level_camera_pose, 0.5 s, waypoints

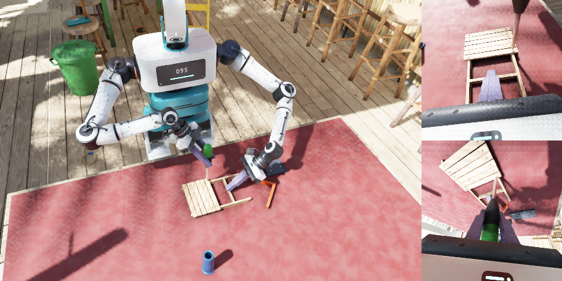R 12 1014 866, 61 77 -18, 29 0 96, 35. L 98 1153 828, -68 69 -24, -32 1 95, 0. Base. Camera 1186, 1 72 69, 100 -1 0
R503754466561577482529500596035 L525788457432569476468501595000 B500500500

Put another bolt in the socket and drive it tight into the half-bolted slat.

R503755466561577482529500596000 L525791458433570477468500595000
